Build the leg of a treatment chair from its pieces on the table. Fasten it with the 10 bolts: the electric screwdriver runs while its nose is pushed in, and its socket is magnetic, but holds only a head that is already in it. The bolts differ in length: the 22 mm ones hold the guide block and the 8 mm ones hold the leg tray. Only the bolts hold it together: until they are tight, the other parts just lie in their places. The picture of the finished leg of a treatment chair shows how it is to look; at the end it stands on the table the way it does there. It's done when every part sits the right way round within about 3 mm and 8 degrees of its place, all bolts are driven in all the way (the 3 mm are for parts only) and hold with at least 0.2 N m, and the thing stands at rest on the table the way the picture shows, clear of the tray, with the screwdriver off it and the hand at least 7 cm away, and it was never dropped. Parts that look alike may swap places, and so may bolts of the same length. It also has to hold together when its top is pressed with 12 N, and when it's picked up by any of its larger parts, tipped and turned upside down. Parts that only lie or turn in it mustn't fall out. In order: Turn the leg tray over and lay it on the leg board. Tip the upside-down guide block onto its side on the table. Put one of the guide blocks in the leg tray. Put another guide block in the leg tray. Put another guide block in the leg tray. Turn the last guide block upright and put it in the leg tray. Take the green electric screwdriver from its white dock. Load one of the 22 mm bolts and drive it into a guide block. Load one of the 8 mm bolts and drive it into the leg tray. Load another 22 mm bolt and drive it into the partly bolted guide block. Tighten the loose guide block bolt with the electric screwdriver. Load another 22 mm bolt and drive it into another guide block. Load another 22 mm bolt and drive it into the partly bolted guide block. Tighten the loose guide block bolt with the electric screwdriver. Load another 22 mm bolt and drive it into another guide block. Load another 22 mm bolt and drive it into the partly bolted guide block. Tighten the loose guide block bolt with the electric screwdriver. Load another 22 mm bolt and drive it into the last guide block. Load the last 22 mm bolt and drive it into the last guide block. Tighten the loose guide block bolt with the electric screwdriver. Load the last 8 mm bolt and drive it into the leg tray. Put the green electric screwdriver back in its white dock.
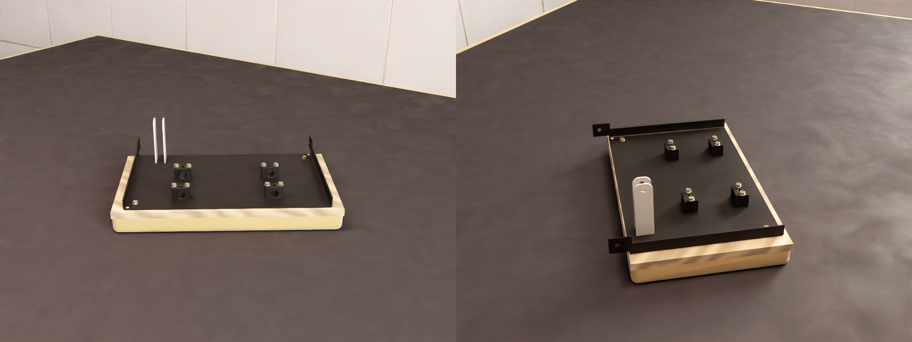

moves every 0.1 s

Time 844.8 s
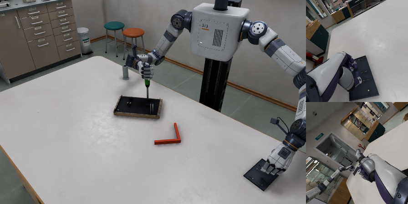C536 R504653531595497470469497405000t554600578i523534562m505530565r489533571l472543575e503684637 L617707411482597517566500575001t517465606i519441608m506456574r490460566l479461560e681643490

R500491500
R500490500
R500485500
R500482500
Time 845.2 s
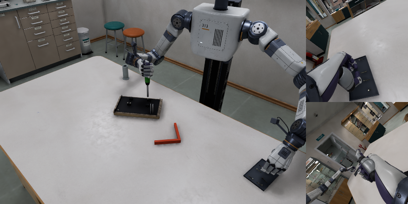C536 R504649531595496470469497405000t554600578i523534562m505530565r489533571l472543575e501683636 L617707411482597517566500575001t517465606i519441608m506456574r490460566l479461560e681643490

hold
R501495500
hold
R500499500
hold
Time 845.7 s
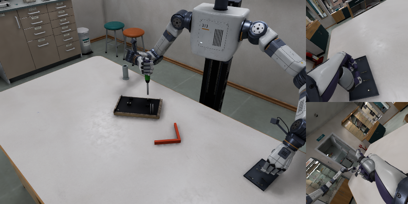C536 R504646531595496469469497405000t554600578i523534562m505530565r489533571l472543575e500683636 L617707411482597517566500575001t517465606i519441608m506456574r490460566l479461560e681643490

hold
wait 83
L500501500
L499504501
L497508502
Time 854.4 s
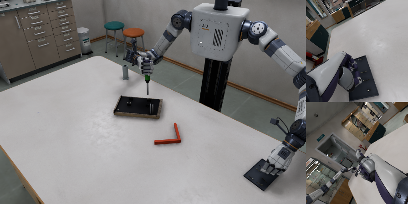C536 R503646531595496470469497405000t554600578i523534562m505530565r489533571l472543575e500683636 L617708411482597517566500575001t517465606i519441608m506456574r490460566l479461560e681643490

L495513504
L494517505499500500500
L495516504
L496513503
